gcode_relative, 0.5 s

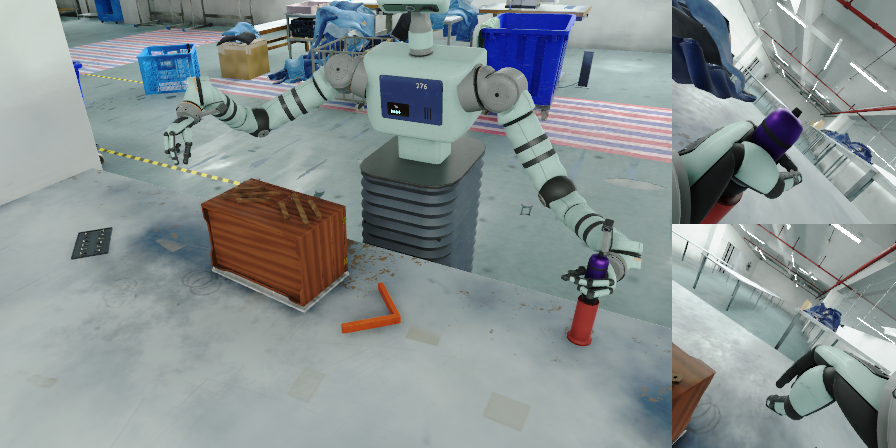R 610 -400 275, 31 23 -92, 95 -7 30, 6, tips 13 26 104, 13 52 106, 5 36 62. L 513 519 149, 63 -77 4, -77 -63 -1, 0, tips 13 -26 103, 16 -32 99, 5 -37 71. Base. Camera 1433 563 750, -74 -46 -49, -51 86 -4

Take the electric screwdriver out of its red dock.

T1 G91 G1 X-0.7 Y0.7 Z0.7 A0.0 B0.0 C0.0 S5.4
T2 G91 G1 X-0.8 Y1.9 Z56.4
T2 M100 (index) -0.1 0.7 -0.7
